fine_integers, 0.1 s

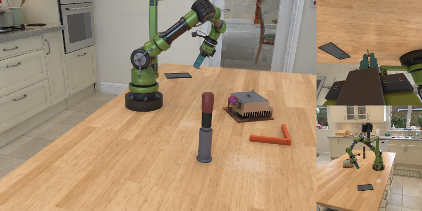R 166 322 120, -45 -4 -89, 24 -97 -8, 8. Camera 464 -1164 485, -30 88 -36, 95 32 0
16636,32161,12022,-30080,-3959,7235,826

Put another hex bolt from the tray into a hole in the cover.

19452,28496,13182,-29541,-1230,8477,24
